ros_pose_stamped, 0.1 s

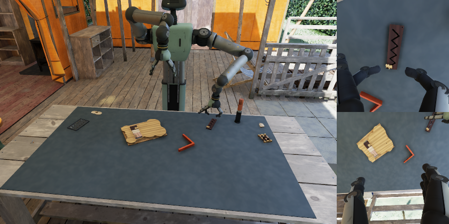R 572 -15 513, 0 0 -100, 0 100 0, 126, tips 0 -75 145, 23 74 147, 0 74 147, -23 74 147. L 353 341 92, -1 -4 -100, 33 94 -4, 50, tips 0 35 130, 23 -100 131, 0 -33 132, -23 -103 129. Base. Camera 1807 145 987, -85 -9 -52, -10 99 0
right_pose: {position: {x: 0.5722, y: -0.0146, z: 0.5135}, orientation: {x: 0.000, y: -1.000, z: 0.002, w: 0.001}}
right_gripper: {position: 0.1261}
right_thumb: {thumb_x: 0.0000, thumb_y: -0.0753, thumb_z: 0.1451}
right_index: {index_x: 0.0230, index_y: 0.0737, index_z: 0.1467}
right_middle: {middle_x: 0.0000, middle_y: 0.0737, middle_z: 0.1467}
right_ring: {ring_x: -0.0230, ring_y: 0.0737, ring_z: 0.1467}
left_pose: {position: {x: 0.3528, y: 0.3413, z: 0.0925}, orientation: {x: -0.169, y: -0.985, z: 0.019, w: 0.002}}
left_gripper: {position: 0.0499}
left_thumb: {thumb_x: 0.0000, thumb_y: 0.0346, thumb_z: 0.1299}
left_index: {index_x: 0.0230, index_y: -0.1004, index_z: 0.1312}
left_middle: {middle_x: 0.0000, middle_y: -0.0330, middle_z: 0.1322}
left_ring: {ring_x: -0.0230, ring_y: -0.1031, ring_z: 0.1288}
base: {forward: 0.0000, left: 0.0000, turn_left: 0.000}

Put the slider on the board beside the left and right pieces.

right_pose: {position: {x: 0.5727, y: -0.0145, z: 0.5136}, orientation: {x: 0.000, y: -1.000, z: 0.002, w: 0.001}}
right_index: {index_x: 0.0230, index_y: 0.0736, index_z: 0.1468}
right_middle: {middle_x: 0.0000, middle_y: 0.0736, middle_z: 0.1468}
right_ring: {ring_x: -0.0230, ring_y: 0.0736, ring_z: 0.1468}
left_pose: {position: {x: 0.3430, y: 0.3391, z: 0.0914}, orientation: {x: -0.186, y: -0.982, z: 0.020, w: 0.003}}
left_gripper: {position: 0.0502}
left_thumb: {thumb_x: 0.0000, thumb_y: 0.0347, thumb_z: 0.1309}
left_index: {index_x: 0.0230, index_y: -0.1028, index_z: 0.1286}
left_middle: {middle_x: 0.0000, middle_y: -0.0334, middle_z: 0.1323}
left_ring: {ring_x: -0.0230, ring_y: -0.1024, ring_z: 0.1286}
base: {forward: 0.0000, left: -0.0002, turn_left: 0.000}
